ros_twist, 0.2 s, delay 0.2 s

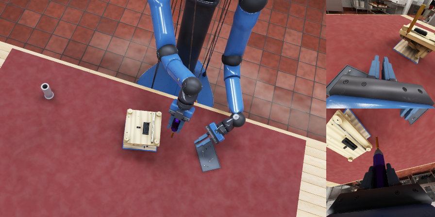R 624 62 294, 50 -7 -87, 16 99 1, 34. L 590 196 95, 65 -64 -41, -69 -72 2, 13. Base. Camera 1170 51 1660, -41 -4 -91, -29 95 9

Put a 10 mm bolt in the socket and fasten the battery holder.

right_twist: {linear: {x: 0.006, y: -0.189, z: 0.036}, angular: {x: 0.02, y: 0.00, z: 0.28}}
right_gripper: {position: 0.024}
left_twist: {linear: {x: 0.030, y: 0.108, z: -0.054}, angular: {x: 0.94, y: 1.18, z: 0.23}}
left_gripper: {position: 0.013}
cmd_vel: {linear: {x: 0.000, y: 0.000}, angular: {z: 0.00}}
